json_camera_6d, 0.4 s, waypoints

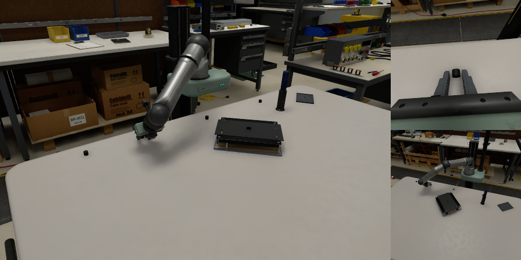R -225 25 1173, -42 36 83, 81 -26 52, 25. Base. Camera 576, 1 -89 -46
{"arm": {"position": [-0.225, 0.025, 1.173], "rotation": [-0.406, -0.896, 0.180, 0.811, -0.262, 0.523], "gripper": 0.025}, "base": [0.000, 0.000, 0.000]}

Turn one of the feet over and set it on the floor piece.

{"arm": {"position": [-0.227, 0.022, 1.173], "rotation": [-0.500, -0.778, 0.380, 0.811, -0.266, 0.521], "gripper": 0.025}, "base": [0.000, 0.000, 0.000]}
